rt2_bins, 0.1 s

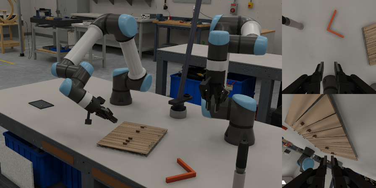R 489 -58 100, -62 47 -62, -25 -88 -41, 10. L 399 432 270, 1 1 -100, 0 -100 -1, 28. Camera 1555 1042 698, -72 -62 -29, -66 75 3

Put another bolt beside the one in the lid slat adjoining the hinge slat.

0 127 110 129 129 119 130 224 128 128 128 128 128 128 172
